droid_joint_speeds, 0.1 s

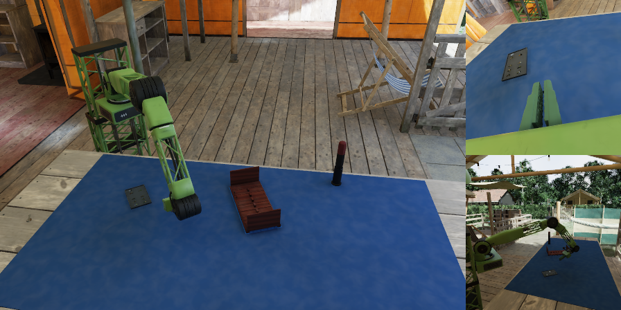R joints 15 71 71 -1 98 4, 809 -201 71, -85 19 -50, 27 96 -8, 6. Torso joints 727. Base. Camera 1900 -779 1097, -63 54 -56, 67 74 -3

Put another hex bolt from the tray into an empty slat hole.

[-0.05, -0.14, 0.13, -0.07, -0.22, -0.04, 1.00, -0.001, 0.000, 0.000, 0.00]
